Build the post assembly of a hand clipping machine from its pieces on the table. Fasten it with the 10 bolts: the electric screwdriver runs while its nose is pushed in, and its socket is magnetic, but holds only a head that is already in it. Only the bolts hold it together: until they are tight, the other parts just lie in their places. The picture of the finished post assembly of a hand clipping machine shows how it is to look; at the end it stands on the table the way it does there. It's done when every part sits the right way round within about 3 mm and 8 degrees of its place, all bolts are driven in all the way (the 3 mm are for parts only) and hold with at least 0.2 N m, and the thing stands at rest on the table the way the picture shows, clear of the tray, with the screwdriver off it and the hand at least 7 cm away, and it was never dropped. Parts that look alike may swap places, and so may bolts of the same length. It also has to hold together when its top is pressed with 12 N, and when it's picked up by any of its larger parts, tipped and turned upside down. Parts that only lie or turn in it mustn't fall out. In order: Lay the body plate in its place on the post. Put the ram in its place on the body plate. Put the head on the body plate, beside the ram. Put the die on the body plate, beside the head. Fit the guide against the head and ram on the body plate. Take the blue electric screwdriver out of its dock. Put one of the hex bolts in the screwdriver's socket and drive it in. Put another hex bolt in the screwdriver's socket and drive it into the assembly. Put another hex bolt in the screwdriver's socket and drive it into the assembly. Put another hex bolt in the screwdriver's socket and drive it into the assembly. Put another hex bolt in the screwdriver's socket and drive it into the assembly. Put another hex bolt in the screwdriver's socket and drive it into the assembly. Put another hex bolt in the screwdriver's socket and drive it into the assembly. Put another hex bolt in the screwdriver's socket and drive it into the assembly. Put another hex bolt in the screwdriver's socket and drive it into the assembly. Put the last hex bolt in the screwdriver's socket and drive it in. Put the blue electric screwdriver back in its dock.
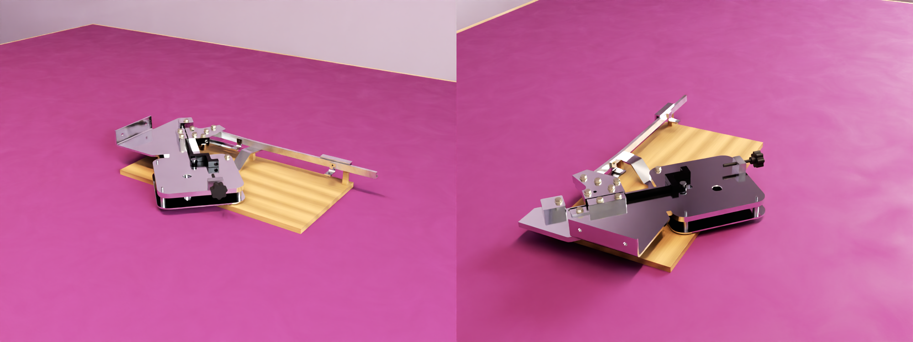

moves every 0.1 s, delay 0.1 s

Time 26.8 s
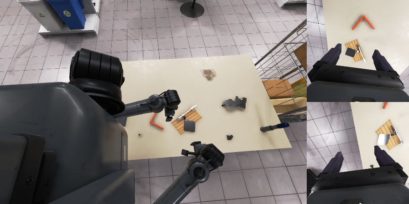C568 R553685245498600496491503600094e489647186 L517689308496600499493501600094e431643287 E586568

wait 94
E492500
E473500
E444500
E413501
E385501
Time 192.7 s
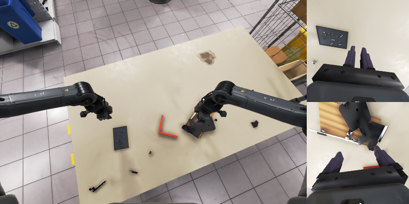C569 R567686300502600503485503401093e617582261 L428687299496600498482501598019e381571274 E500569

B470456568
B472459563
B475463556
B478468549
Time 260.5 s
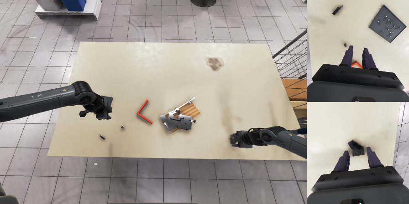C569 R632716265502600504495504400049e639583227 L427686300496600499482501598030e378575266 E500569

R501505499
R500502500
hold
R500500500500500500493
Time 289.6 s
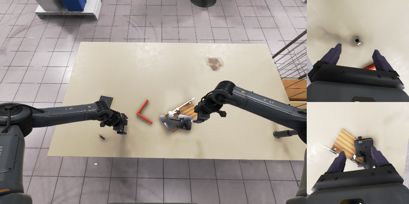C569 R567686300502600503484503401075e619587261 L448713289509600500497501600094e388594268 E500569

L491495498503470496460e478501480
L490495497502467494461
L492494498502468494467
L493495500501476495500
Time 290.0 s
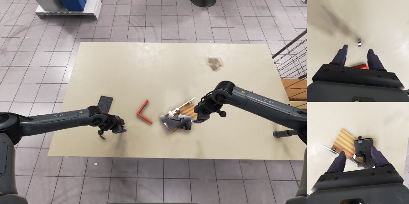C569 R567686300502600503484503401075e619587261 L444711287514599508457499590052e380595260 E500569

L496497501501485496500
L499499501501493498500
hold
L500500500500500500500
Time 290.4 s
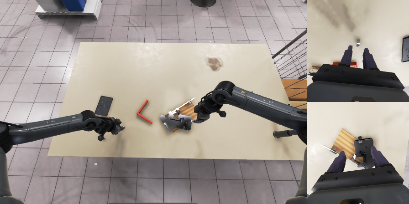C569 R567686300502600503484503401075e619587261 L442710286517598513435501576033e375595255 E500569

hold
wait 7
L500501500500500500493
L501506501e504501504
L502512502500499500500
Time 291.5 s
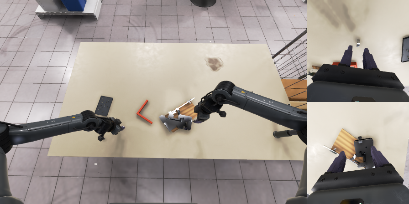C569 R567686300502600503484503401075e619587261 L442710287517598513435501576033e375595255 E500569

L504514503500499500504
L504514502500500500493
L503511502
L501508501
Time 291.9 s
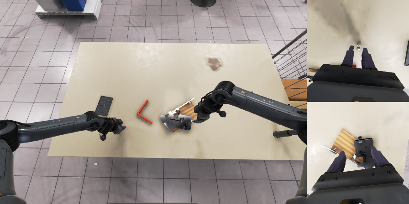C569 R567686300502600503484503401075e619587261 L443715288517598513435501576026e378599257 E500569

hold
hold
L500500501500500500493
hold
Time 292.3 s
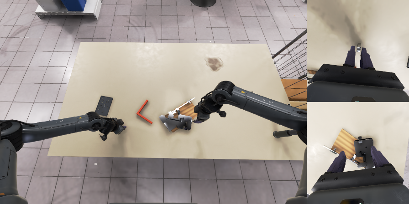C569 R567686300502600503484503401075e619587261 L444717288517598513435501576019e379600257 E500569

L500500500500500500496
hold
L500500500500499500497
hold
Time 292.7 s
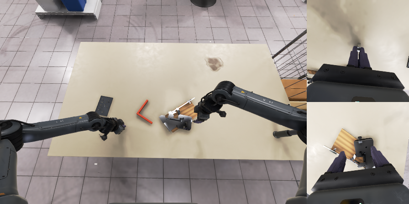C569 R567686300502600503484503401075e619587261 L444718288517598513435501576008e379600257 E500569

hold
hold
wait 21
R498500500500500501503 L500496500
R495500499500499502500 L500490500
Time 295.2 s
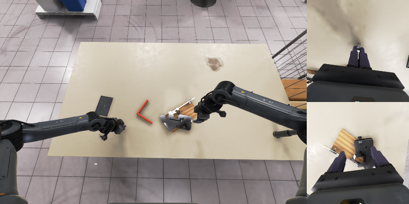C569 R567686300502600503484503401075e619587261 L444718288516598513434501575008e379600257 E500569

R490500498499498505496 L500480500
R484500496497497509500 L500469500500501500500e489482500
R478499495496496513488 L503463499500505500500
R470498495496496516500 L508463498500512500500
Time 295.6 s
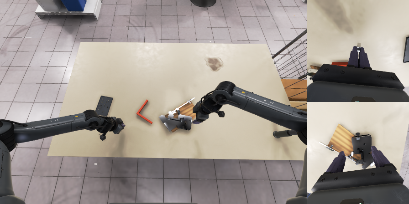C569 R562686299494600501486500401078e619588260 L444709288517598513435501576008e376595256 E500569

R466498494496495518494 L513470497500519501500
R465500492496495520500 L517479498500526501500
R466499493497495521495 L520487497500529501500e512490517
R466498494497495520500 L521491496500529500500
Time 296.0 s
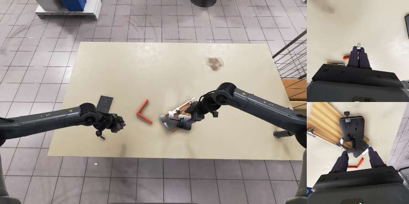C569 R549686297469595494495491401060e620591258 L449695287519598509458500591008e375588259 E500569

R465497494497496520494 L520493496501529499500
R464496494498496521500e495511499 L519493495501529499500
R465496493498496521495 L520493495501529498500
R467497494498496520500 L521493497502529497500
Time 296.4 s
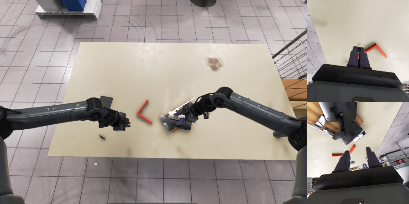C569 R533686294442580487505487401049e618596257 L458692286522598501501499600008e381586266 E500569

R466497494498496521495 L520493496502529496500e515493514
R465495494499497521500 L518492496502529496500
R465495494499497521494 L518491496502529495500
R466495494499498521500 L518492496503528494500
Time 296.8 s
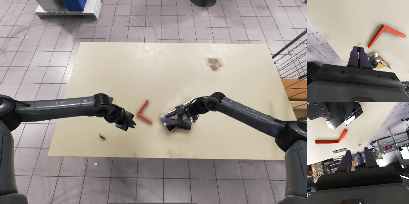C569 R518685291421558481515488402039e613604257 L467689286526596493544495590008e388583272 E500569

R467496494499498518500 L518493496503528493500
R469499493500499514500 L518493496503528493500
R472501494500500509500 L518493496504528492500e516493511
R478504494500500504500 L519493496504528492500
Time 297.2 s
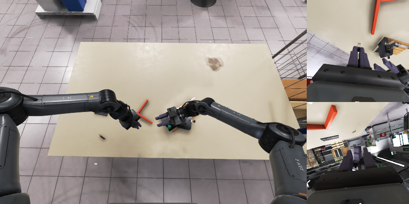C569 R503684289409535477521492403033e605613257 L476686284530594485577485562008e394581276 E500569

R485504496500500501503 L517494497503524492500
R491503498 L513495498502518494500
R495502498 L508497499502511496500
hold
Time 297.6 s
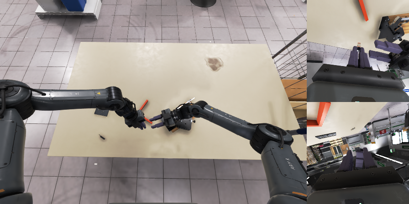C569 R495686287408531477522492403033e601616257 L484683283534591478591473530008e400579280 E500569

R500500500500500500503
R500500500500500500495
hold
hold
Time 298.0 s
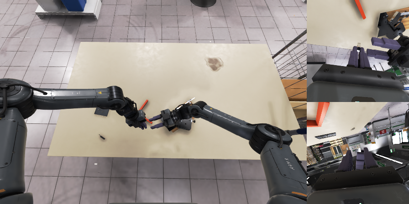C569 R495686287408531477522492403036e601617257 L485683283535591477592472527008e400578280 E500569

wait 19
R500500500500500500503
R496501499
R490503498500501500496
R485505496
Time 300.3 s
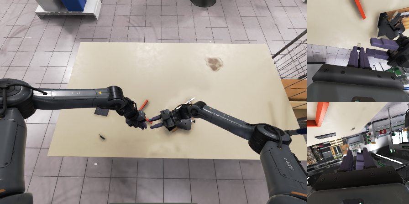C569 R494686286408532477521492403034e600617257 L485683283535591477592472527008e400578280 E500569

R484505495499501500500
R487504497
R490503498
R494502499
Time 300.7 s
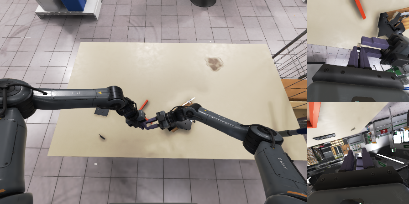C569 R488688285408531478520492402027e597620257 L485683283535591477592472527008e400578280 E500569

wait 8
R500500500500500500493
hold
hold
R500500500500500500504
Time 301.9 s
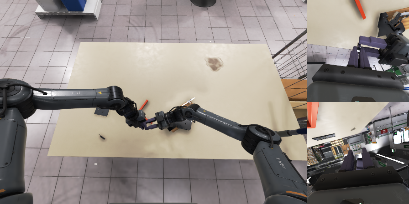C569 R487689284408531478520492402027e596621257 L485683283535591477592472527008e400578280 E500569

hold
R500500500500500500493
hold
hold
R500500500500500500504
